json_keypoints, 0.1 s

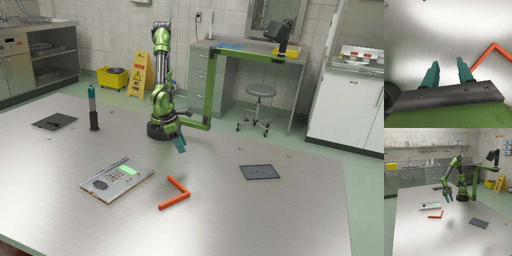R 261 216 115, -15 40 -90, 94 34 -1, 44. Camera 1200 601 703, -84 -31 -44, -38 92 7
{"arm": {"points": [278.8, 167.9, 223.7, 230.7, 205.7, 115.7, 290.6, 227.2, 115.2]}}

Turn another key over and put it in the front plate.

{"arm": {"points": [251.3, 198.4, 220.8, 196.7, 238.7, 116.8, 254.6, 265.2, 116.3]}}
